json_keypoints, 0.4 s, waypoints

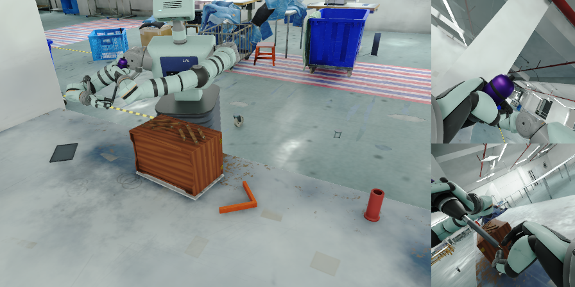R 444 -224 230, -25 95 -21, 97 25 -1, 5, tips 15 27 90, 15 52 91, 6 36 62. L 388 -168 376, -100 5 3, 3 94 -35, 0, tips 11 -38 96, 17 -27 98, 5 -37 69. Base. Camera 1683 390 750, -86 -13 -49, -13 99 -4
{"right": {"points": [473.9, -337.9, 254.6, 432.1, -227.5, 229.7, 455.9, -221.3, 229.5], "thumb": [14.7, 26.9, 90.3], "index": [15.0, 52.1, 91.4], "middle": [5.5, 36.1, 62.0]}, "left": {"points": [508.2, -173.4, 372.4, 388.7, -158.5, 372.7, 388.0, -177.2, 379.7], "thumb": [10.9, -38.0, 96.5], "index": [16.9, -27.3, 98.2], "middle": [4.8, -36.8, 68.7]}, "base": [0.0, 0.0, 0.000]}

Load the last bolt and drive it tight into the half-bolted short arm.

{"right": {"points": [473.7, -337.8, 254.8, 431.9, -227.4, 229.8, 455.8, -221.2, 229.6], "thumb": [15.2, 26.9, 90.6], "index": [14.6, 51.3, 91.6], "middle": [5.5, 36.5, 62.0]}, "left": {"points": [507.4, -161.4, 383.8, 387.2, -156.9, 388.0, 388.4, -175.6, 395.2], "thumb": [25.0, -52.8, 90.1], "index": [20.9, -8.3, 82.2], "middle": [5.1, -36.3, 62.0]}, "base": [0.0, -0.1, 0.000]}
